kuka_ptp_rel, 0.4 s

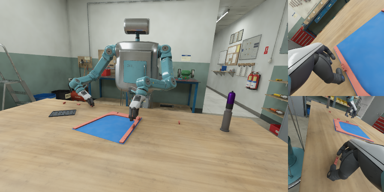R joints -7 38 5 98 81 -78 -50, 308 -303 6, -28 24 -93, 61 79 2, 23, tips 17 21 106, 16 74 107, 6 44 74. L joints 39 13 -38 81 10 -68 33, 585 117 53, 1 -2 -100, -100 7 -2, 21, tips 17 -21 106, 17 -72 108, 6 -44 74. Torso joints 319. Base. Camera 1230 280 353, -96 -17 -24, -18 98 4

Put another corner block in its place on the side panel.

R: PTP_REL {A1 1.21, A2 0.13, A3 -0.98, A4 -2.15, A5 0.39, A6 -0.64, A7 -2.34}
R: GRIP(23.3)
